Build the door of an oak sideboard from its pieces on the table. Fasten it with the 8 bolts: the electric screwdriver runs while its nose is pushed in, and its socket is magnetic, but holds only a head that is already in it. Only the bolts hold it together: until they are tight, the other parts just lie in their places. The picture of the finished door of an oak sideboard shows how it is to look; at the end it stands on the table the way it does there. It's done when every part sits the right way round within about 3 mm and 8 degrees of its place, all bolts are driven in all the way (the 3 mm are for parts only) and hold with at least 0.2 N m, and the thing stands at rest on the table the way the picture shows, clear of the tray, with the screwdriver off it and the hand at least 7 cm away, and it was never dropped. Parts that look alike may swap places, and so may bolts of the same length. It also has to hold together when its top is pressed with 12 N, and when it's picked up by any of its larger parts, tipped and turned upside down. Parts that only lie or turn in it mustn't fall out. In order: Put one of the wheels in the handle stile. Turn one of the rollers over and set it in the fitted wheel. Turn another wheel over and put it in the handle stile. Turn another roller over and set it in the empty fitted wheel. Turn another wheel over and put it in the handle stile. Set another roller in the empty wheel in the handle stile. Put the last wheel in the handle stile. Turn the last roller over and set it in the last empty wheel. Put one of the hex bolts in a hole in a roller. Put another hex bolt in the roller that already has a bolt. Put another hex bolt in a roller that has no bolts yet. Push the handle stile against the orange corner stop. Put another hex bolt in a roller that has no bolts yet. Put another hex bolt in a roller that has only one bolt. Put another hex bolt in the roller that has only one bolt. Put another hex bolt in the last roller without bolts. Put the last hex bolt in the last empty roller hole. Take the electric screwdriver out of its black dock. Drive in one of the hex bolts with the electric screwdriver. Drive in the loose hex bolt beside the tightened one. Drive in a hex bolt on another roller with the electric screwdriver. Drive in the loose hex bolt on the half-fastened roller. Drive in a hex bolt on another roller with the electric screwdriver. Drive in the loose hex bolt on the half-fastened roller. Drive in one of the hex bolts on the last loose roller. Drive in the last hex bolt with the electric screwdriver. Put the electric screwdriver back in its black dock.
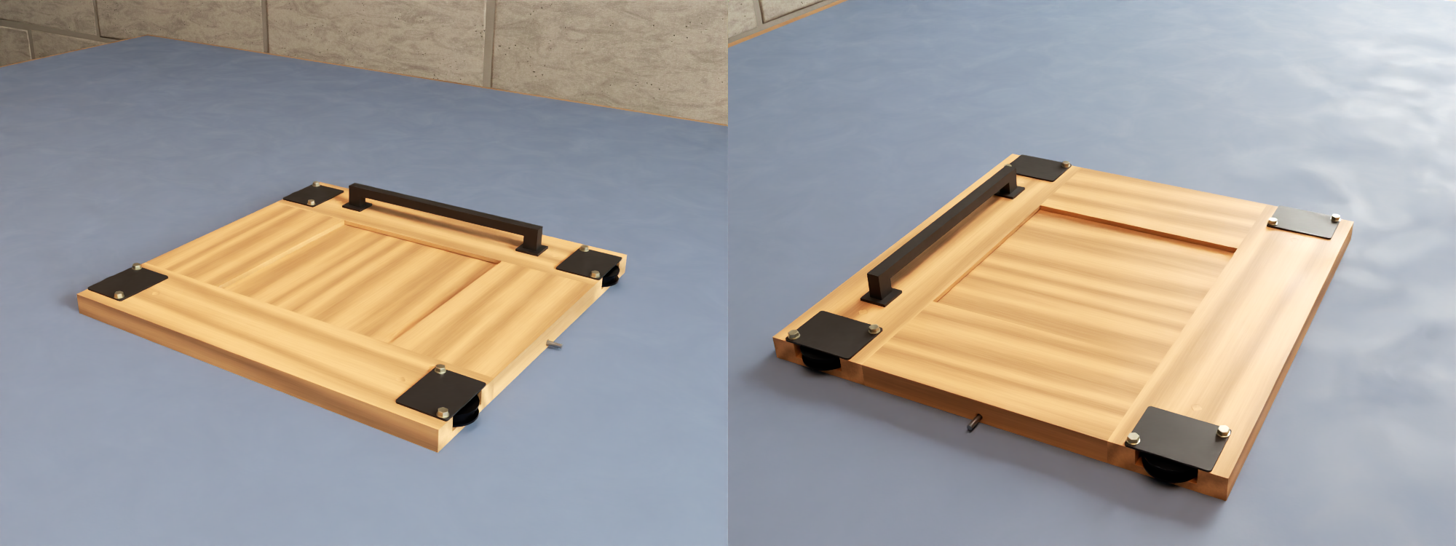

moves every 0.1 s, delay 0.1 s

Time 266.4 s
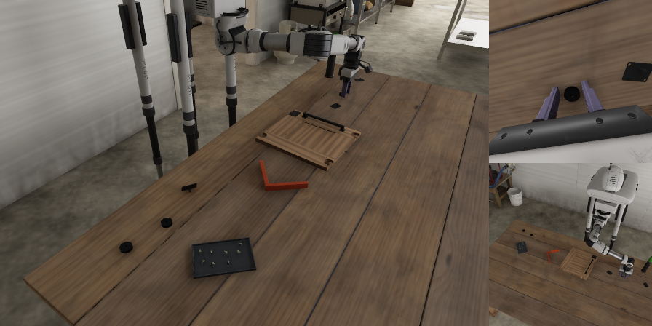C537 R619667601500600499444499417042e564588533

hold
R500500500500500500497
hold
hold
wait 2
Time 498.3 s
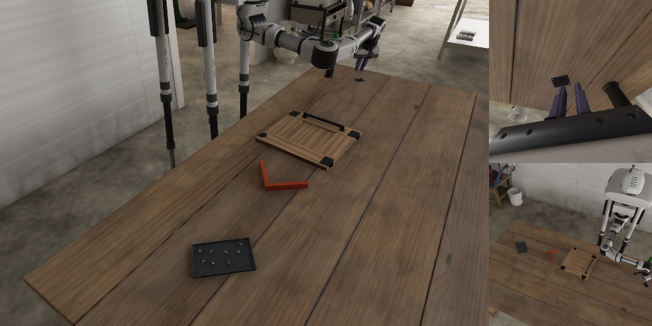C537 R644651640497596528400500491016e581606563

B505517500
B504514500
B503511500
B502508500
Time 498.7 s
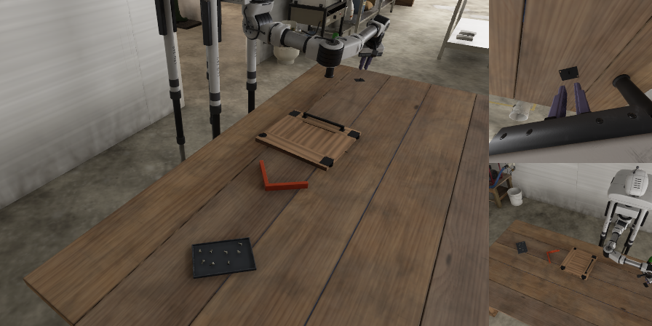C537 R649651644497596528400500491016e585606566

hold
hold
hold
hold
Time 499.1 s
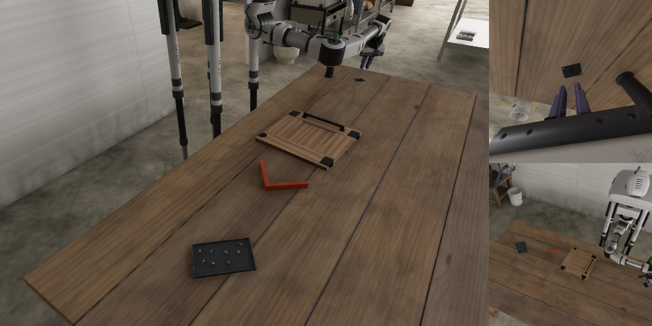C537 R650651645497596528400500491016e586606568

hold
hold
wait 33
R500501500502500500500
R499503500506500501500
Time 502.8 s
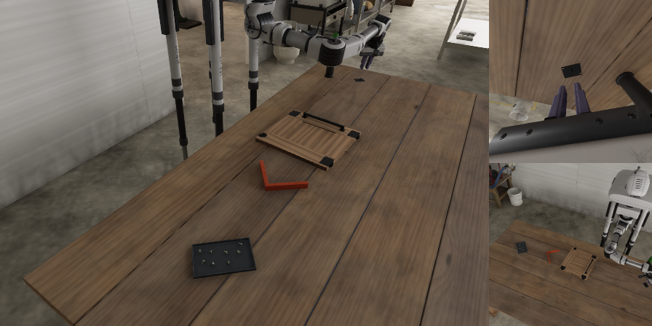C537 R650651645497596529400500491016e586606568

R499506501511500501500
R498507501516500501500
R498509501518500501500
R498510500519500502500
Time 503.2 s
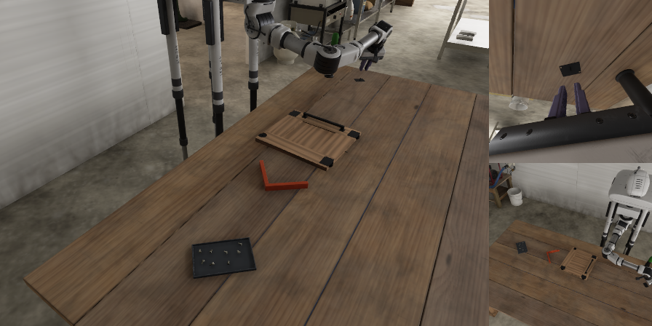C537 R649654646496588547400500491016e581616564

R499511501519500502500
R500510500520500502500
R499509501518500502500
R498509500516500502500
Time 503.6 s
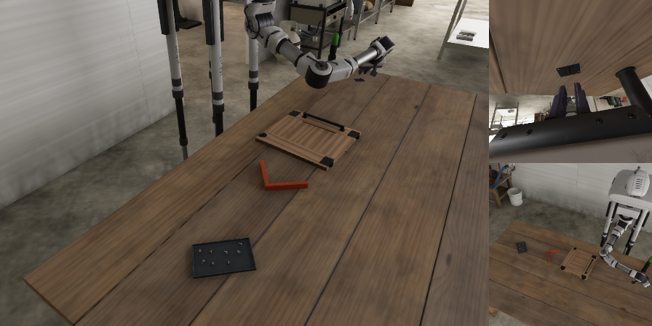C537 R649658646493572569400500491016e574629564

R498509501513500501500
R499511500509500501500
R499512500505500500500
R499511500
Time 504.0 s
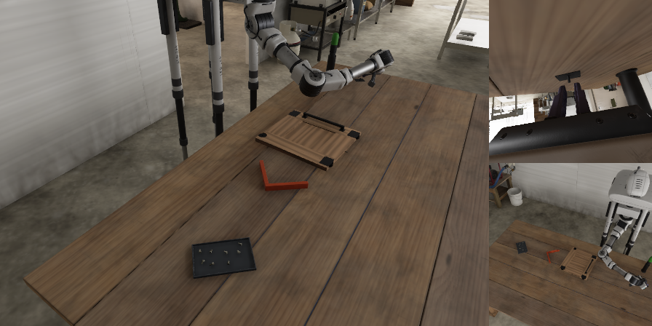C537 R649661646492562578400500490016e571636565

R500508500
hold
R500501500
hold
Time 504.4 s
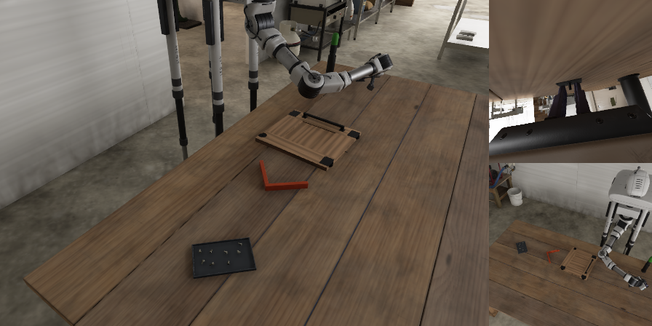C537 R648664646493562578400500491016e570638565

R500500500500500500494
hold
R500500500500500500494
hold
hold
R500500500500500500497
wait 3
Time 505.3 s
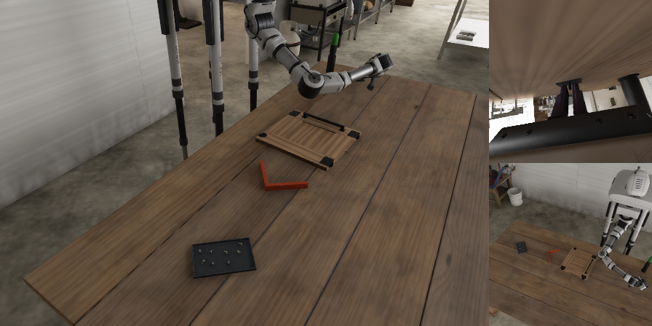C537 R648664646493562578400500490009e570638565

hold
R500500500500500500497
hold
hold
